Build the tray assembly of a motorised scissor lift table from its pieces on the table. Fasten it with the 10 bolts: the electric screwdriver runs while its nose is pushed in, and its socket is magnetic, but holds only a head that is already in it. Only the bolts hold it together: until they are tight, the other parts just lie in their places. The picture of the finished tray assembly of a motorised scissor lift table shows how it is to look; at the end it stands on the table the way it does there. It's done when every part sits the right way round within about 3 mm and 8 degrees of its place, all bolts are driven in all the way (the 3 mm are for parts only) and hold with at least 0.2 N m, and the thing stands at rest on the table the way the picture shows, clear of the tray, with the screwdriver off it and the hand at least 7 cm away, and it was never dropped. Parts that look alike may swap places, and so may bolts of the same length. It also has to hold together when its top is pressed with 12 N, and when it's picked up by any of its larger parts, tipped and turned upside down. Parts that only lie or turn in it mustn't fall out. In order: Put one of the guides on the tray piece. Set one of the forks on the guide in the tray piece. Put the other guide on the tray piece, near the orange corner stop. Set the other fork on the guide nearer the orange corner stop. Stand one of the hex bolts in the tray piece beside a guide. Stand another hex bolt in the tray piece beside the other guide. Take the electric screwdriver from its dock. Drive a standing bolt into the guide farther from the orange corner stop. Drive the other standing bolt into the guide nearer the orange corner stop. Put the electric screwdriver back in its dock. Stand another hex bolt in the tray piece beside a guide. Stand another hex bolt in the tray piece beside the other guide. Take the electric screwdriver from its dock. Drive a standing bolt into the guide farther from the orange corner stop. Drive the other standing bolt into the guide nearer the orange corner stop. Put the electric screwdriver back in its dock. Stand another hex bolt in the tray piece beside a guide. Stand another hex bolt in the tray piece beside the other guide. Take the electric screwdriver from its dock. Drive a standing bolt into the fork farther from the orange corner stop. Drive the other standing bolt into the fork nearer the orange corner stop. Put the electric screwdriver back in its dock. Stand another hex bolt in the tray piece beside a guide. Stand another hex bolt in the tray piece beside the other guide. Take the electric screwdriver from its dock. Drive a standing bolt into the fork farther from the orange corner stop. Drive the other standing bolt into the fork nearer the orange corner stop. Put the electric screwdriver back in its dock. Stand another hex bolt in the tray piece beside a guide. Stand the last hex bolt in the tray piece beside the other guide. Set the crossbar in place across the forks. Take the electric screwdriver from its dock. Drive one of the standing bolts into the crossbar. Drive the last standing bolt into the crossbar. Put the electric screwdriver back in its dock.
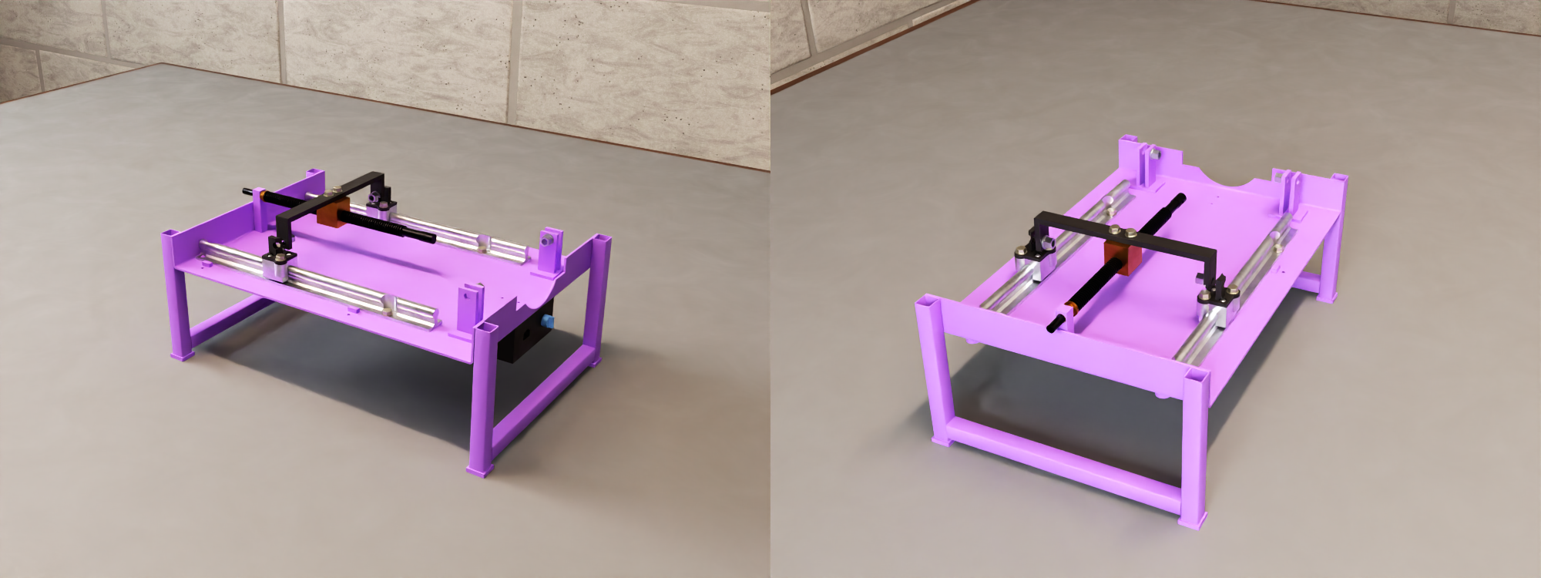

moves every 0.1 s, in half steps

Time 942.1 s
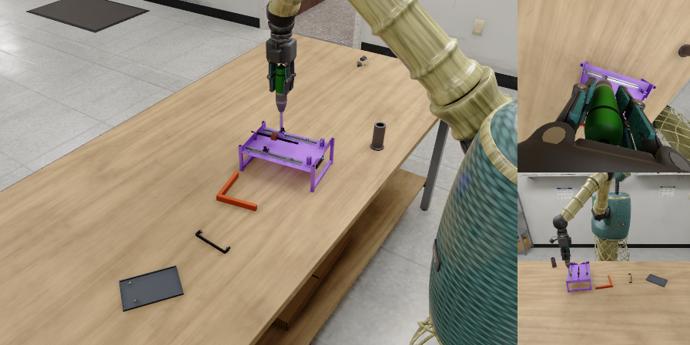C538 R515675586500600499589499454035e533551488

hold
R501506501
hold
hold
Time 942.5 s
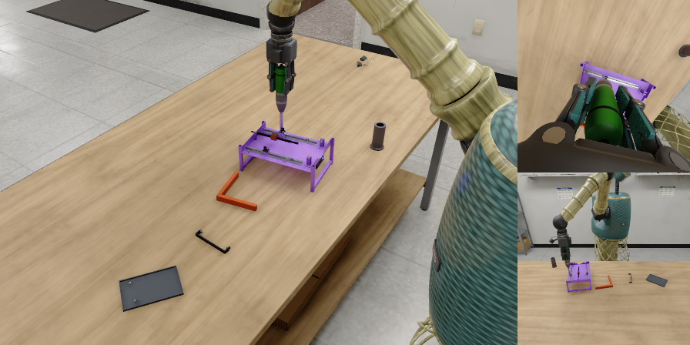C538 R515675586500600499589499454035e533551488

R500506500
hold
hold
hold
